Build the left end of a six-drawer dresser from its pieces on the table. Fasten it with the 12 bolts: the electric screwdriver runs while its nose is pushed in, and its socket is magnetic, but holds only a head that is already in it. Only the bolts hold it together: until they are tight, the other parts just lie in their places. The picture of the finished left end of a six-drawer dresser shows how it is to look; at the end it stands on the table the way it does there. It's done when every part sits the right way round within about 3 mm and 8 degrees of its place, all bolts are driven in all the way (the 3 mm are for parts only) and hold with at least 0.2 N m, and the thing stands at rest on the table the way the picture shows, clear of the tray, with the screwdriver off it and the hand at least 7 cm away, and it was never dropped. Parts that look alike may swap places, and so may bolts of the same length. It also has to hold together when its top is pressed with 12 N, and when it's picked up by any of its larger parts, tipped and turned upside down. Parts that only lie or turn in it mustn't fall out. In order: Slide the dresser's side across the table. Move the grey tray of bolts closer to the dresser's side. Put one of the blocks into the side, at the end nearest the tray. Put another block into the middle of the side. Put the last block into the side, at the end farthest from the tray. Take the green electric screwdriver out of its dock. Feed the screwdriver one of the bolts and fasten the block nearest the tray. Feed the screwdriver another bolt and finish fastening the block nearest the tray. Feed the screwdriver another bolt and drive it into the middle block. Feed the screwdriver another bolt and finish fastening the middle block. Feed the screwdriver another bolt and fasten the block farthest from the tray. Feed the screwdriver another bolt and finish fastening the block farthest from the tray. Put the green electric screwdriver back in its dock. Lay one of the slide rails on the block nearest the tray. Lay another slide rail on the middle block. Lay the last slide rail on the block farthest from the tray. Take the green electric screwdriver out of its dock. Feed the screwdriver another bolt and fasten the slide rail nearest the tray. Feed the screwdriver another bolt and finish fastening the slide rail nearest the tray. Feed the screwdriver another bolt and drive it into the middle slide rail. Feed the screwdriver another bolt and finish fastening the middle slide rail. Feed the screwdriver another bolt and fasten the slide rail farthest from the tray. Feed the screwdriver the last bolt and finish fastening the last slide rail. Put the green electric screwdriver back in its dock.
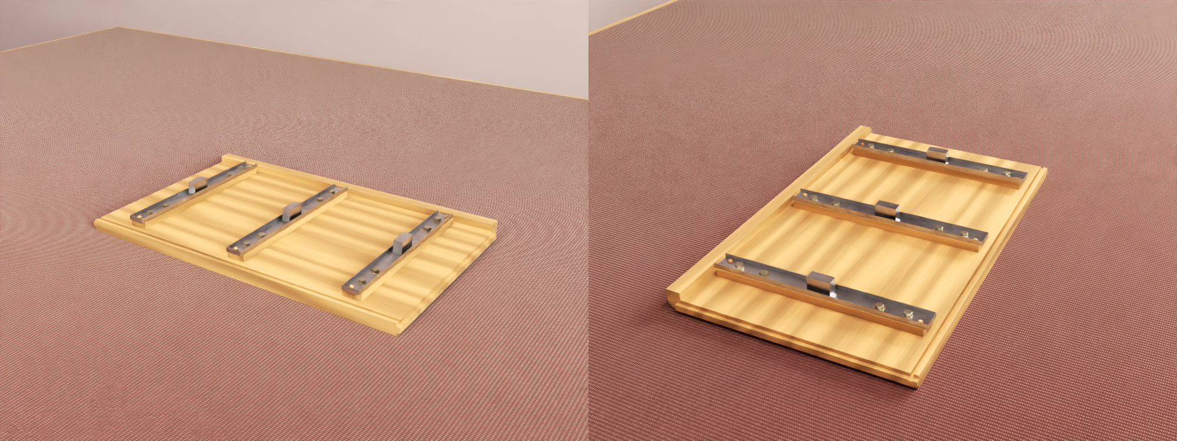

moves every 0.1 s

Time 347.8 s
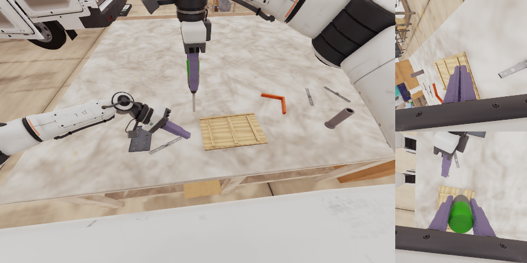C555 R497573343499600500485499599038e561523308 L493620324578562495439578518002e390560274

L522483507531515481500
L517483510533512482500
L512485513536509483500
L506488516539505485500
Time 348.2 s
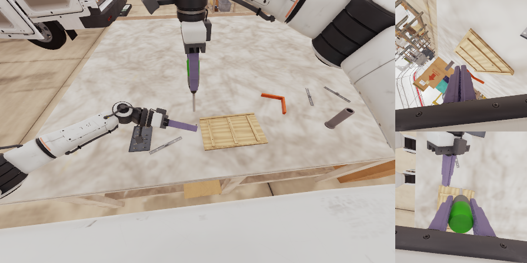C555 R497573343499600500485499599038e561523308 L500613328592539507466567566002e391573267

L499493519541501488500
L492498521542498491500
L488502522541495494500
L488504520535493496500
